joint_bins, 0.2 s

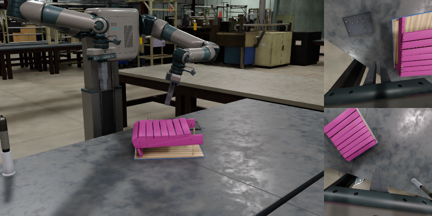R joints 116 64 -122 118 -84 77 40, 508 -381 312, 0 1 -100, 18 -98 -1, 0. L joints 67 27 -83 108 84 -87 130, 464 38 165, -25 -14 -96, 75 -65 -10, 13. Torso joints 811. Base. Camera 1766 -1171 582, -72 65 -24, 67 74 -1

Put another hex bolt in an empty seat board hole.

128 128 128 128 128 128 128 1 117 150 138 122 148 136 94 26 128 128 128 128
